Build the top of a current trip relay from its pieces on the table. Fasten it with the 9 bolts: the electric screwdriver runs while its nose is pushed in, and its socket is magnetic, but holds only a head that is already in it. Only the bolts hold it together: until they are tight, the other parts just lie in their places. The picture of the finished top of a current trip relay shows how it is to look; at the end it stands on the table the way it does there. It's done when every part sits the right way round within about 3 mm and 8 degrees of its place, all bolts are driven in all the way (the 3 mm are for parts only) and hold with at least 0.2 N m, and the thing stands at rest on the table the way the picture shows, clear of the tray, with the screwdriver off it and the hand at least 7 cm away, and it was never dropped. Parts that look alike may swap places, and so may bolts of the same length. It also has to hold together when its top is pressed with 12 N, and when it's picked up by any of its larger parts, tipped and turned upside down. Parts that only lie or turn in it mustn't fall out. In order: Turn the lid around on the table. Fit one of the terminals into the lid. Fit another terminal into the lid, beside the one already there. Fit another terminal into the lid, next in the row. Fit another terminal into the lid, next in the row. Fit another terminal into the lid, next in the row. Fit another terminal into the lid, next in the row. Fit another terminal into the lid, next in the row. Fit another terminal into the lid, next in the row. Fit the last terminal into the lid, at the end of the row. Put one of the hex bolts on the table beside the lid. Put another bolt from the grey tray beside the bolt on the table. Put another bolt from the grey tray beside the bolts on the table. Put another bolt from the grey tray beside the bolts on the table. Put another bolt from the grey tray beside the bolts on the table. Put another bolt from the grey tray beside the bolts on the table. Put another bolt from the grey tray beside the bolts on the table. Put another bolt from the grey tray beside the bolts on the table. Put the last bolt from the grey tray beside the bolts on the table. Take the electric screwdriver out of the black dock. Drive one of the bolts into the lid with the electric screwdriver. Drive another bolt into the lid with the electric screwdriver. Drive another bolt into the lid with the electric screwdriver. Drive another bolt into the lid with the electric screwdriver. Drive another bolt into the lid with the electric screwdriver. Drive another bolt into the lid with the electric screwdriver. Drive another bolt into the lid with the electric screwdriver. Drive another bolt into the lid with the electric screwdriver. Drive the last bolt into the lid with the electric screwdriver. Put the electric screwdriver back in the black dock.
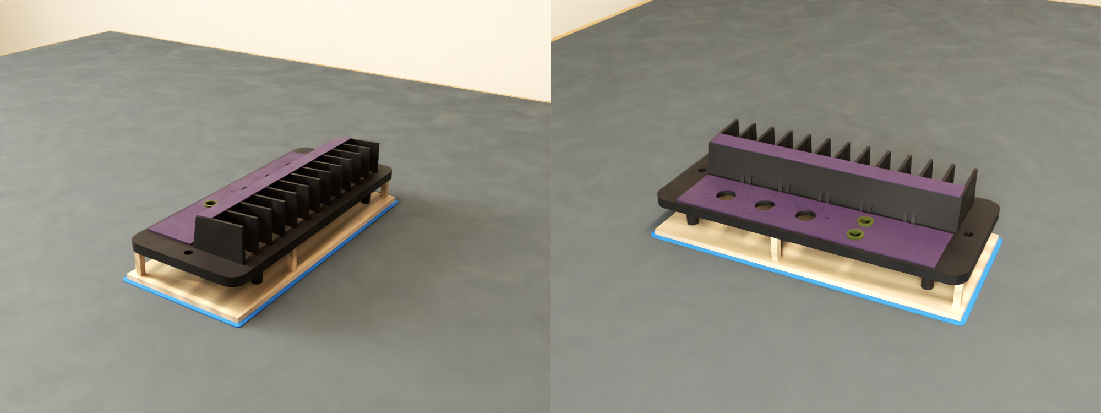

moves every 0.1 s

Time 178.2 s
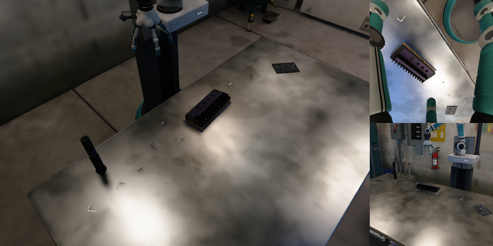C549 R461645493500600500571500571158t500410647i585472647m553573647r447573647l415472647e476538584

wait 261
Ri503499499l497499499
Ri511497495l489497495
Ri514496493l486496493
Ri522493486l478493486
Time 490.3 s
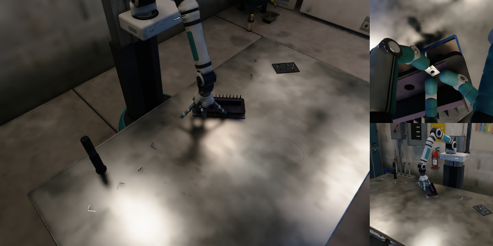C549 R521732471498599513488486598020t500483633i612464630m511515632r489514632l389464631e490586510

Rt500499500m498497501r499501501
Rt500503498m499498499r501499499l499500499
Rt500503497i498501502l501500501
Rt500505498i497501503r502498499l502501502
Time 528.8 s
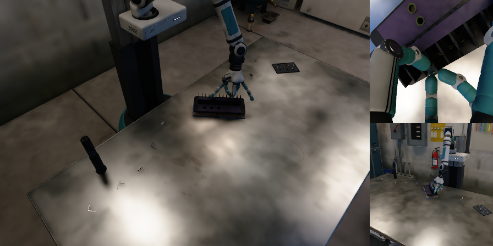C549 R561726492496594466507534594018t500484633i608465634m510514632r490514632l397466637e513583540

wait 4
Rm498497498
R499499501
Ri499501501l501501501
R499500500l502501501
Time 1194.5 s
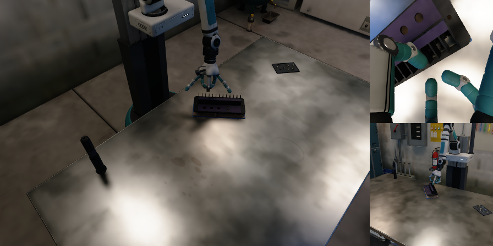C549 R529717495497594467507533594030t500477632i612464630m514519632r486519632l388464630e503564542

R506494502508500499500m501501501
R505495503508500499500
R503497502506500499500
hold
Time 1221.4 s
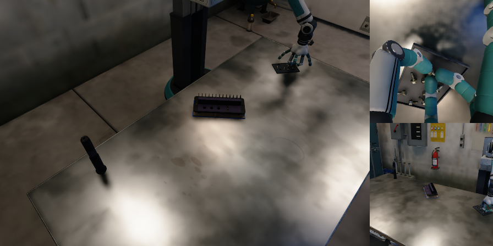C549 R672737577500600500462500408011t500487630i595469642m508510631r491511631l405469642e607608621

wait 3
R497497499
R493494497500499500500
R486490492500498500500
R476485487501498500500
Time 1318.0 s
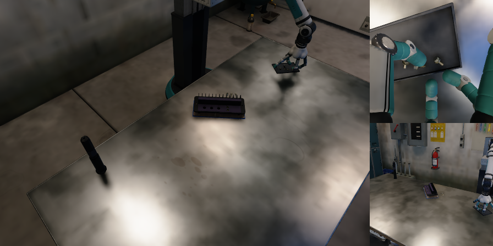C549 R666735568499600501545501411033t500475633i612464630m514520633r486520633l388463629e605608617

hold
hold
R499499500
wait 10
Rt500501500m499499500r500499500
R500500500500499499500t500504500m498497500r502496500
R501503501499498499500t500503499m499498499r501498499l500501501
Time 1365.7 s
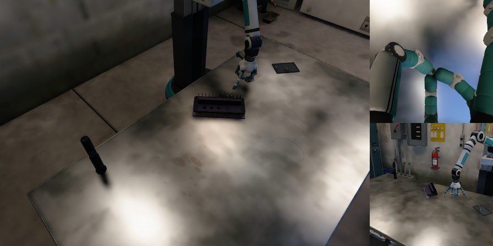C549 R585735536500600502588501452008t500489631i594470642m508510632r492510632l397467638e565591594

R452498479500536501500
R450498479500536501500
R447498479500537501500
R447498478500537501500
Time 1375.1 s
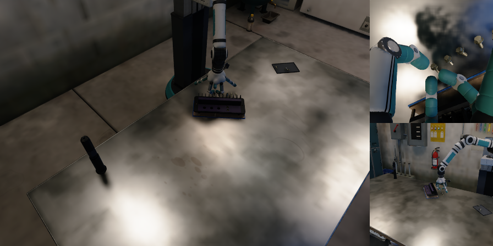C549 R541736515500600504493504400020t500481633i613463629m511515632r489515632l387463629e539602585

R525489519
R536494525500498500500t500498500m502502500r498502500
R545497528500498500500
R549500528500498500500
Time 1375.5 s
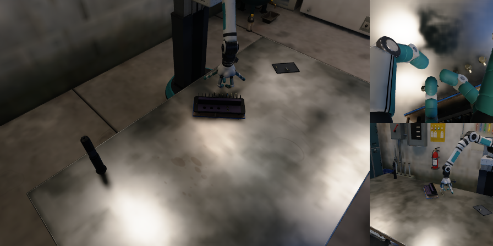C549 R558734525500600502495502400024t500480633i613463629m512516632r488516632l387463629e547594588

R549501527500498500500
R548502526500498500500
R548502525499498499500
R548502525t500498500m501501500r499502500
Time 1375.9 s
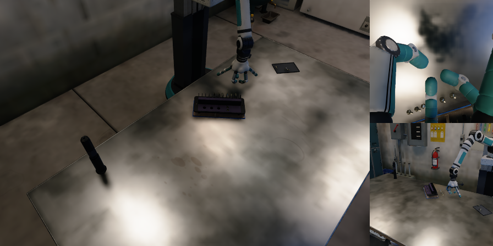C549 R579735537500600502498502400025t500480633i613463629m512517632r488517632l387463629e559590592

R548500526500499500500
R548499526500498500500
R548498526500498499500
R548497526500498499500t500497500m502503500r499502500
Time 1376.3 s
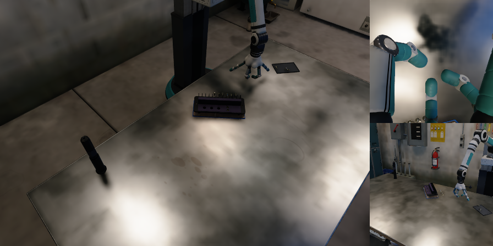C549 R599735548500600501500501400029t500478633i613463629m513518632r487518632l387463629e571588598

R548498528
R547499529499498500500m501502500
R546499529
R546499528500498499500
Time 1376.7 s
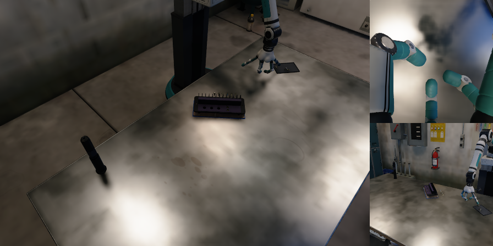C549 R619735560499600500503500400033t500475633i613463629m515520632r486520632l387463629e583588605

R546500528500498499500
R545500527500498499500
R541499524500498500500
R533499518
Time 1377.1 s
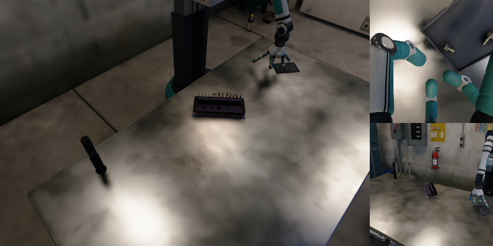C549 R638735571499600500506500400034t500475633i613463629m515520632r486520632l387463629e594590613

R523500513500499499500
R513500507
R505500503
R500499501
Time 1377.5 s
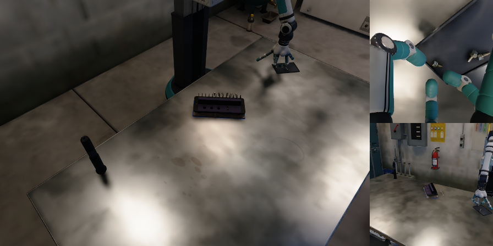C549 R643735574500600500506500400034t500475633i613463629m515520632r486520632l387463629e597591616

hold
hold
hold
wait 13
R499500499500497500500t500504500m498497500r502497500
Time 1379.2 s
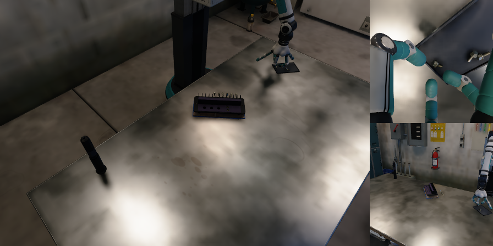C549 R643735574500600500506500400034t500475633i613463629m515520632r486520632l387463629e597591616

R499503498500493500500t500502500i499500501m500499500r500499500
R500506498500487500500t500504498i496501504m498498499r502498499l502501502
R500508497500481500500t500504497i494502505m498497498r502497498l506502505
R500509497500482500500t500504498i494502506l507503506
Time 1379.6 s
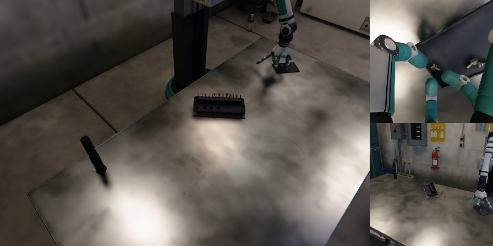C549 R643738573500600500524500403027t500479631i610464632m513518632r487518632l389464631e598593615

R499510498500488500500t500502499i494502505l506502505
R499508499500494500500t500501500i494502505l506502505
R499505500t500501500i494502505m499499500r501499500l506502505
R499503500i495502504l506502504
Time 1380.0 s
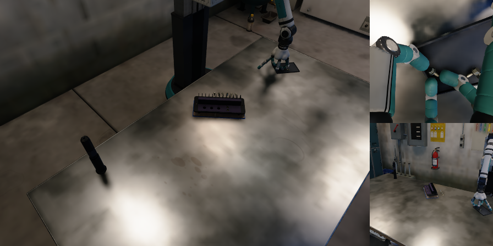C549 R643741572499600500535500406022t500481630i605466636m512516631r489515629l396466636e598596614

R498503501i497501503l504501503
Rt500501500m499499500l502501502
R499499501r500500502l505502503
Rl502501502
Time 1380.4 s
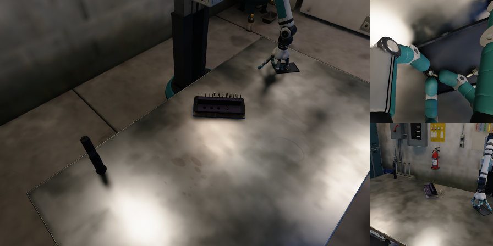C549 R643741572499600500535500406020t500482630i604466637m511515631r489515630l398467638e598596614

R499502500t500501500i497501502r501499501
R499499500m499499500
Rt500501500
Rt500501500
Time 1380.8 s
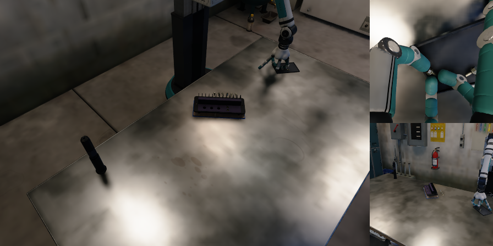C549 R644740572499600500536500407018t500483630i601467639m510514631r490514631l399467639e598596614

Rt500501500m500499500r501499500
Rt500501500m500499500
Rt500501500
R497499500t500504498i502500499m498497498r502497498l499499499
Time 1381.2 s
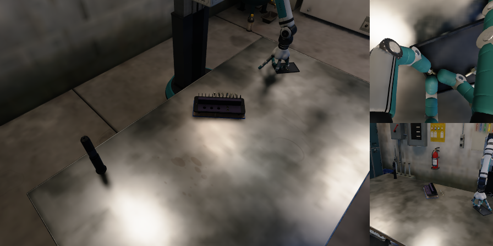C549 R644740572500600500535500407016t500485630i601467639m510513631r491513631l399467639e598596614

R495497501t500510494i503499498m494492494r505492494l498499498
R492494501t500510494i499500500m494492494r506492494l501500500
R487489501t500504498i497501502m497496498r503496498l501501501
R483484500t500492507i510497491m502505505r498506505l485495488
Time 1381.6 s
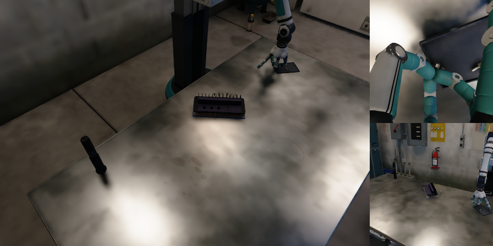C549 R641738573499600500535500406001t500493625i600467640m507507627r493506627l403468642e597593614

R480483500i512496490
R481484500i512496490l487496489
R486488500t500497502l494498494
R492493500r499501501l496499496
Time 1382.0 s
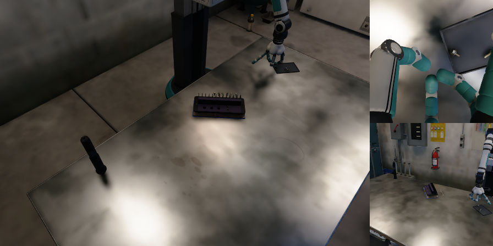C549 R633732572500600500535500406015t500484632i612464630m509513632r491513632l391465633e592586614

Rl496499496
R498499501l496499496
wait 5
R499499500
hold
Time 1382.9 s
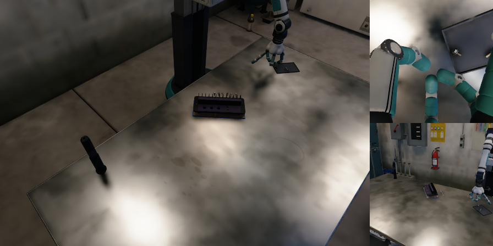C549 R633731572499600500535500406015t500484633i613463629m509513632r491513632l391465633e592585614

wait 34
R500499500500499499500t500497500m502502500r498502500
R502500500500498499500t500495500m503504500r497504500
R505502500500495500500t500497500m502502500r498502500
R508504500500492500500t500496500m503504500r497504500
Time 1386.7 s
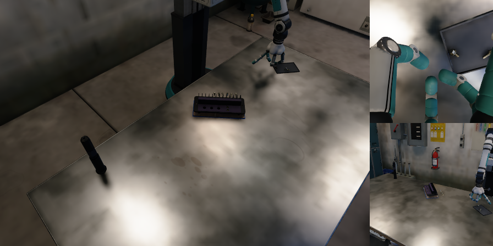C549 R634732572500600500539500408022t500480633i613463629m511515632r489515632l391465633e592586614

R511505500500490500500t500495500m504505500r497505500
R512505499500490500500t500495500
R511505499500491500500
R508504499500493500500m501501501
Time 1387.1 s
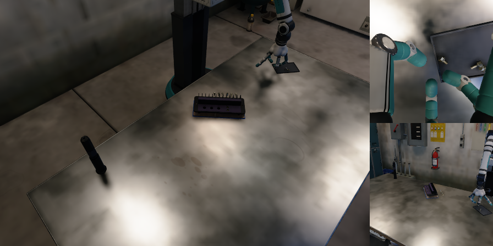C549 R639734572499600500550500413032t500476633i613463629m514520632r486520632l391465633e595590614

R505502499500496499500
hold
hold
hold
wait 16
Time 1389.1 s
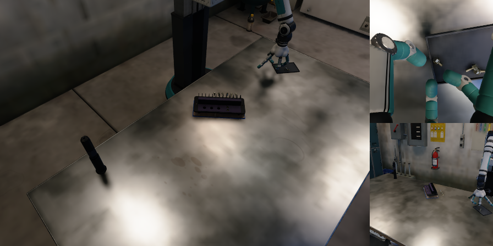C549 R641735572500600500554500416034t500475633i613463629m515520633r486520632l391465633e596591614

R500499498500499500500
R501499494
R503500490500498500500
R504501485500497500500
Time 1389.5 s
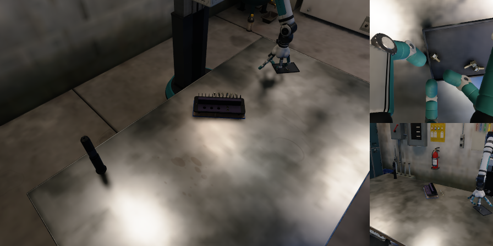C549 R642736569500600500556500417034t500475633i613463629m515520633r486520632l391465633e596593613

R504503484500497500500
R502506489500498500500
R500508495
R499508499
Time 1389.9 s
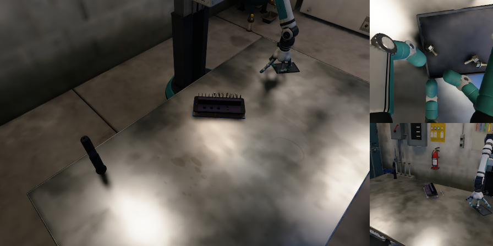C549 R643738565500600501558501419034t500475633i613463629m515520633r486520632l391465633e596598611

R500506500
R502502502
R503500503
R503499503
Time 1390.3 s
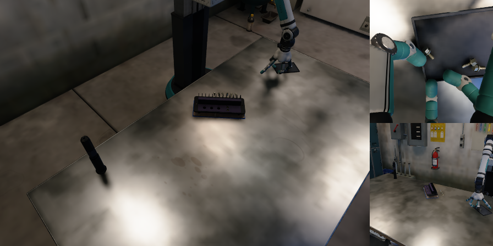C549 R644740566500600500558500419034t500475633i613463629m515520633r486520632l391465633e597599611

R502499502
R502499503
R502499503
R501499502
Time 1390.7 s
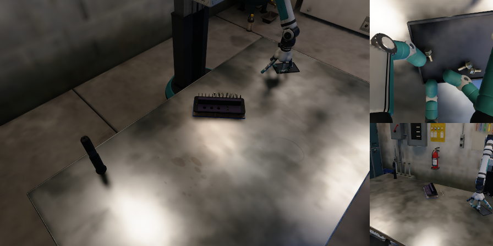C549 R646740567500600500558500419034t500475633i613463629m515520633r486520632l391465633e598599612

R500497501
R500494501
R499491500
R499491500
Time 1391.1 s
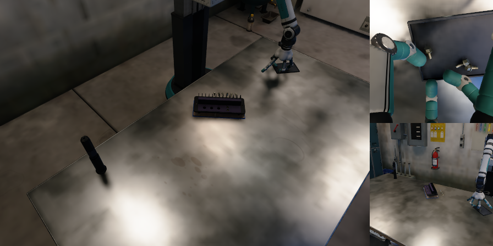C549 R646738567500600500558500419034t500475633i613463629m515520633r486520632l391465633e598598612

R499492500
hold
hold
hold
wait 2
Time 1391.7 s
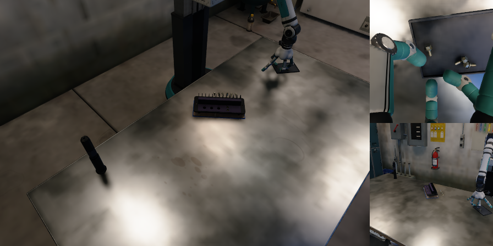C549 R646736567500600500558500419034t500475633i613463629m515520633r486520632l391465633e597596613

R498499502500504500500
R497498506500510500500
R495497511499519500500
R493497516499526500500
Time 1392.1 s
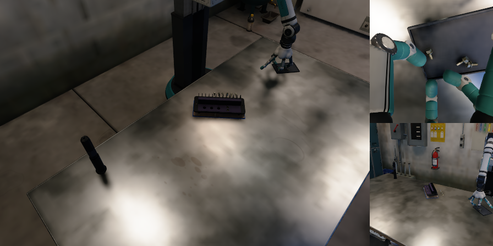C549 R645736568500600500550500413034t500475633i613463629m515520633r486520632l391465633e597595614

R493496515500524500500
R494497510500518500500
R496498504500510500500
hold
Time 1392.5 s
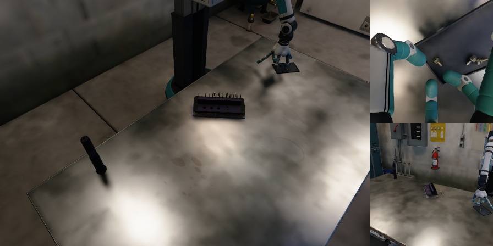C549 R643735574499600499520500402034t500475633i613463629m515520633r486520632l391465633e597591616

R499499500
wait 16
Rt500502500m499499500r500499500
R500501500500501499500t500504500m497497500r502496500
R501503500t500502499i499500501m498498499r501498500l497499497
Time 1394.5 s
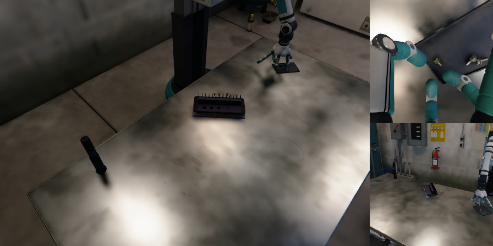C549 R643735574500600500519500402031t500477633i613463629m514519633r486519632l391465633e597591615

R503507499t500503498i495502504m498497498r502497499l501500500
R505509499500501500500t500504498i494502505m498497498r502498498l503501503
R503510501i494502505l505501504
R501509501i494502505l504501503
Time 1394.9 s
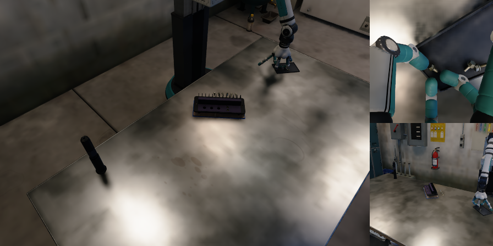C549 R645739573500600500518500402023t500481631i607465634m512516631r488517631l395466636e599595615

R500507500i494502505m499498500r501498500
R499505500t500501500i494502505l503501502
R499503499m499499500l504501503
Rt500501500i494503505m499499499r501499500
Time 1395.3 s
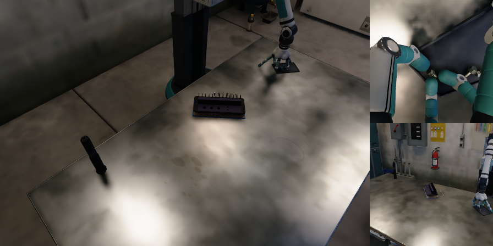C549 R645741574500600500518500402020t500482631i605464635m511514631r489515630l396466637e599597615

Rm499499500r500500501
Rt500501500i496503503r500499501l502501502
Rt500501500m499499500r500499500
Rt500502500r501499500
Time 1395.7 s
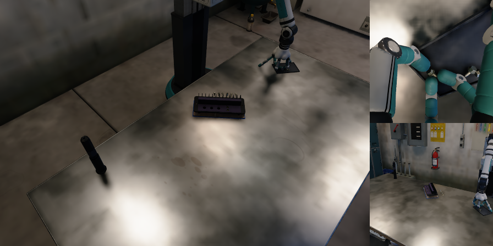C549 R645741574500600500518500402018t500483631i605464636m510514631r490514631l396466637e599597614

Ri494504505m499499500l503502502
Ri494504505
Rt500501500m499499500r500499500
Rt500501500m499499500r500499500
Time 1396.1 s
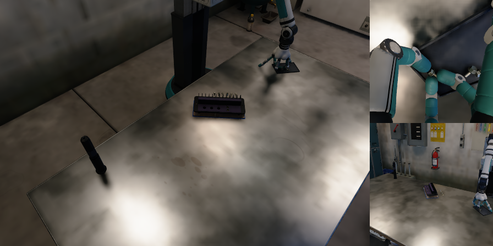C549 R645741574499600500518500402015t500485630i605464636m509513631r491513631l397466638e599597614

Rr501499500
Rt500501500m499499500r501499500
Rt500501500r501499500
Rl501501501
